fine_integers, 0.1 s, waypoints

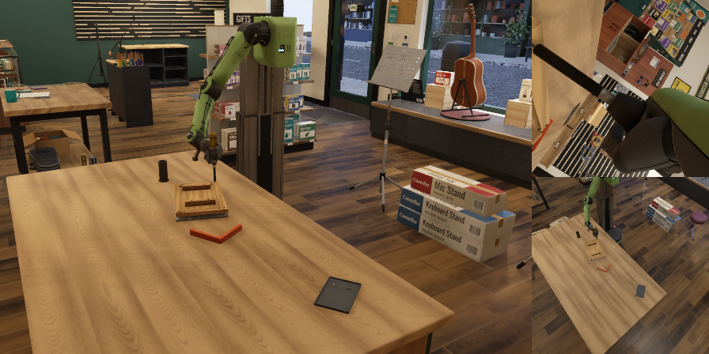R 456 -561 162, 81 -58 -4, 58 81 -3, 0, tips 35 65 102, 21 39 66, 5 38 66, -10 36 59. Base. Camera 2155 -1274 750, -81 47 -34, 50 87 1
45598,-56089,16173,4788,15605,-4993,0,3510,6459,10218,2069,3888,6597,535,3799,6567,-954,3572,5945,0,0,0

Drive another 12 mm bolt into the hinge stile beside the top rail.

45525,-56170,15867,4676,15542,-4908,0,3472,6535,10167,2101,4686,5787,499,4612,5984,-1042,4334,5323,-52,0,-1
